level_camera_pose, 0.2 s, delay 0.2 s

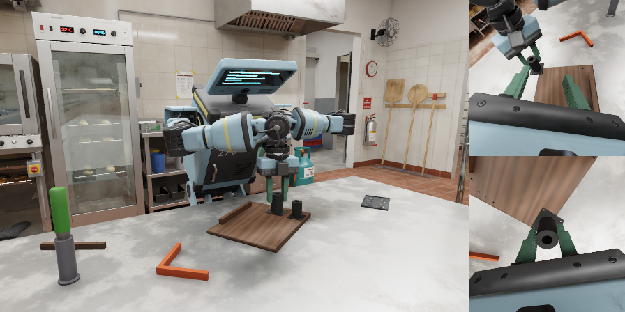R 121 282 822, 0 100 0, 97 0 23, 33. L 109 187 974, -26 46 -85, -76 45 47, 58. Base. Camera 421, 0 19 98, 100 1 0
R530570456500600500597500523033 L527547494474546415424545547058 B500500500

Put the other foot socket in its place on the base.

R530581456500600500597500523000
